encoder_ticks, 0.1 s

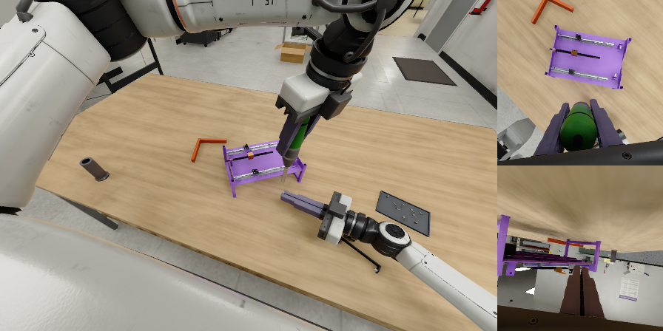R joints 29 46 -63 101 141 -25 81, 434 1 80, 26 95 -18, -97 26 0, 2. L joints 110 10 -91 89 -79 100 -49, 447 27 273, 13 17 -98, 80 -60 0, 37. Torso joints 337. Base. Head 18 50. Camera 144 24 541, 61 20 -76, 32 -95 0
2379,2576,1331,3194,3654,1760,2970,2,3302,2159,1007,3059,1146,3191,1491,37,337,0,0,2048,2257,2613

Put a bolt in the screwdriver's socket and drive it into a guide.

2380,2577,1329,3195,3652,1761,2971,0,3285,2159,996,3071,1132,3175,1502,0,337,0,0,2048,2257,2613
